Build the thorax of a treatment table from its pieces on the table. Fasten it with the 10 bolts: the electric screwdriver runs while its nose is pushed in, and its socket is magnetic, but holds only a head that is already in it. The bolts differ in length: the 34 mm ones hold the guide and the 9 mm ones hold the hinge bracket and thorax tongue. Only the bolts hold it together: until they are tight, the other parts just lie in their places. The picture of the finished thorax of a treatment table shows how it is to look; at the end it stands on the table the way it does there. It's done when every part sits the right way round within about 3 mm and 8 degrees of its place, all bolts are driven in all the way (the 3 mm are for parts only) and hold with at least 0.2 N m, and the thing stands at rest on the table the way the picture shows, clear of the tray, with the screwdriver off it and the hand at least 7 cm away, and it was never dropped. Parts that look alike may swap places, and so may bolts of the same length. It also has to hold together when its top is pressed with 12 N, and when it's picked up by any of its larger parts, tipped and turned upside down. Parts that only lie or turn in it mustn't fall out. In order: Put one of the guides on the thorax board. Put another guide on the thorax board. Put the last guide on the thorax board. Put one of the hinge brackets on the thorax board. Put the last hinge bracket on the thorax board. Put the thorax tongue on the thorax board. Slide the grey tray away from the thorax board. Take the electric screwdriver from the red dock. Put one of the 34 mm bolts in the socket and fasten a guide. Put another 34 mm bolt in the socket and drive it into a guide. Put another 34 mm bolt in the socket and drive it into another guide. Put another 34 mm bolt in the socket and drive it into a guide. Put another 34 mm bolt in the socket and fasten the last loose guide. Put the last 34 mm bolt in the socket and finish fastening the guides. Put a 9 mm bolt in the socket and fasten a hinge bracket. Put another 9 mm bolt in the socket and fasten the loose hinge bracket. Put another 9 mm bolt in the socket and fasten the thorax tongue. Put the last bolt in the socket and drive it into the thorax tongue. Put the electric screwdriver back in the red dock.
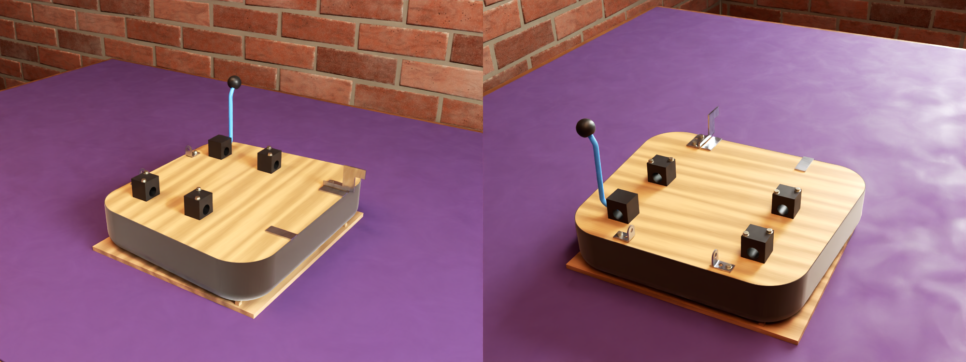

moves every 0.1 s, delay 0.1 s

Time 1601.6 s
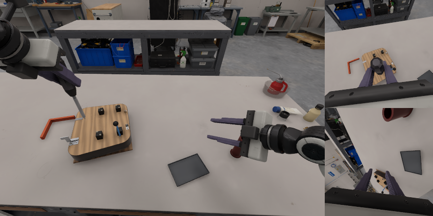C541 R547601336451559563480563425050e616593235 L426562347502579561600499498031e372536261

R525494501501497483500 L465520504
R526493501501496482500 L472530504500500501500
R527492501500496482500 L478536503
R526492501499496483500 L482537501
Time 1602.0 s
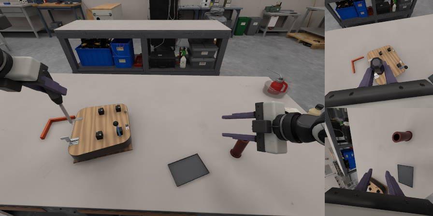C541 R559598336465570562502567425050e622584240 L413575349501579561600500498031e367540251

R525492502499495483500 L484533499
R525493502499495483500 L489522498
R526493501499495483500 L494511499
R527493500499495483500 L497506500
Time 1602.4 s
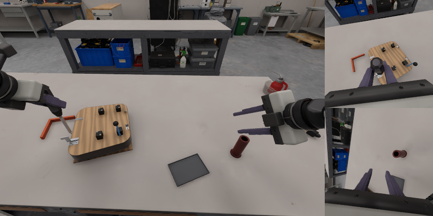C541 R571595337480578559525562426050e626576245 L408586349501579561600500498031e365542246

R528492500498495483500 L498506500
R527492500497495483500 L500512500
R526493500497495483500 L502518500500501499500
R524494500498495485500 L502520499
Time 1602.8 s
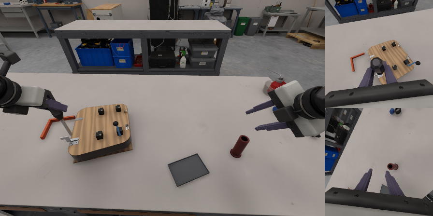C541 R583591337497584555546550427050e627570249 L408592349502579561600499498031e365543245

R521494500498495487500 L500519498500500500500
R514495500498497491500 L500513499
R508497501499499495500 L500507500
L500502500
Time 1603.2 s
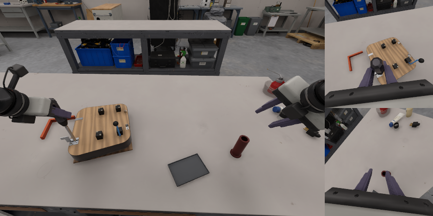C541 R589589337506585553556541428050e628567251 L407598349502579561600499498031e365543245

hold
R500500500
hold
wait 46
L500501499
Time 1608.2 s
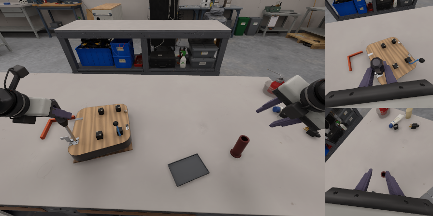C541 R590589337506585553556541428050e628567251 L407598349502579561600499498031e365544245

L499503499
L499503499
L500503500
L500502501
